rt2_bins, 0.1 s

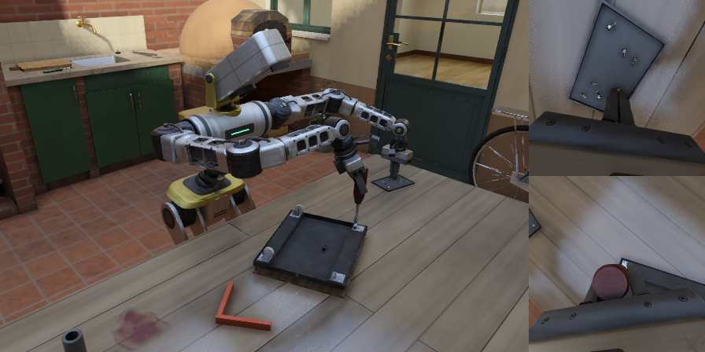R 465 175 179, 25 36 -90, 81 -59 -1, 35. L 320 636 15, 0 0 -100, -100 -4 0, 2. Base. Camera 1088 -810 748, -66 62 -43, 68 73 1

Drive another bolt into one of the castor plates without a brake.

0 128 128 128 128 128 128 197 128 128 128 128 128 128 255 128 128 128
